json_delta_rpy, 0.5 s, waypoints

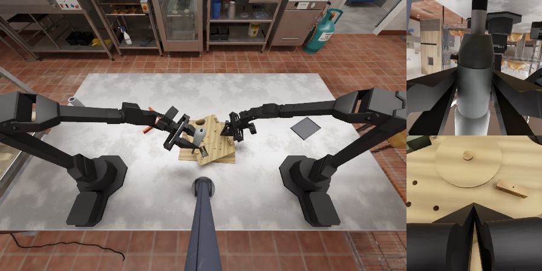R 261 -99 809, -3 58 -82, 100 4 0, 0. L 135 17 960, -42 -89 -21, 91 -42 -2, 29. Head 0 60. Camera -93 0 1412, 50 0 -87, 0 -100 0

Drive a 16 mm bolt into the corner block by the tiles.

{"left": {"position": {"x": 0.0, "y": 0.0, "z": -0.1}, "grip": 0.29}}
